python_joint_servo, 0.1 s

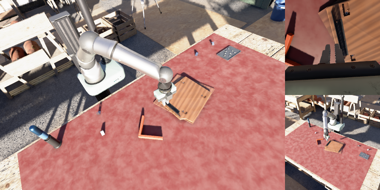R joints -1 44 33 81 -24 63 -136, 595 217 82, -3 1 -100, 12 99 1, 11. Torso joints 405. Base. Camera 1002 -104 808, -57 27 -77, 58 80 -15
arm.servo_j([-0.010, 0.775, 0.570, 1.414, -0.411, 1.102, -2.376])
arm.gripper.move(0.011)
torso.move(0.405)
base.move(0.000, 0.000, 0.000)

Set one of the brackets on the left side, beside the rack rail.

arm.servo_j([0.024, 0.754, 0.530, 1.435, -0.334, 1.136, -2.220])
arm.gripper.move(0.014)
